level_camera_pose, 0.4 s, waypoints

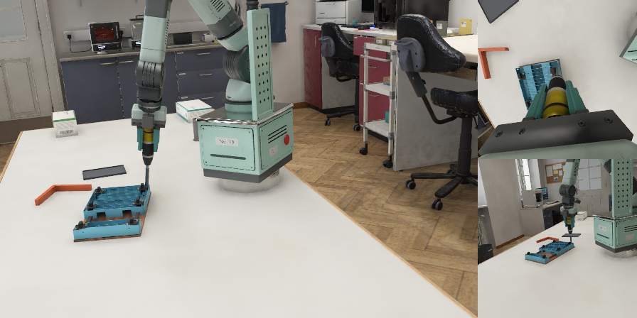R -292 414 1503, -17 97 19, 98 16 8, 34. Camera 1347, -2 30 95, 100 6 0
R427603626483597519598516508034

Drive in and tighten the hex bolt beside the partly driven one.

R426603627484597518599515507000
